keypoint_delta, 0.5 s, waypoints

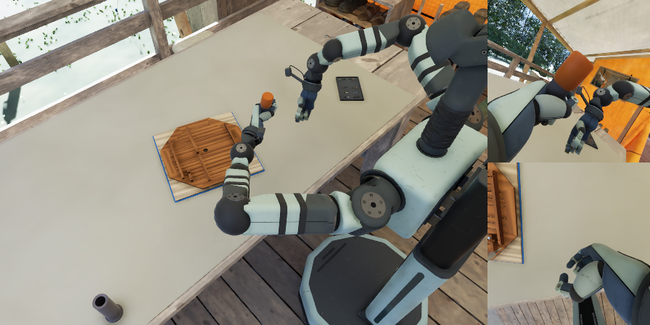R 152 873 858, -38 44 -81, 14 90 42, 6, tips 15 26 91, 15 53 92, 5 37 62, -8 34 55. L 82 757 810, 89 2 46, 44 22 -87, 0, tips 30 -55 85, 17 -31 59, 4 -30 58, -8 -28 53. Base. Camera 994, -3 79 62, 100 4 0

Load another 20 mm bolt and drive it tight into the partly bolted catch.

R458507456539526498530529512t500500500i500499500m500500500r500500500 L416525472505481490501490499t499496498i501493488m500491490r499490491 B500500500
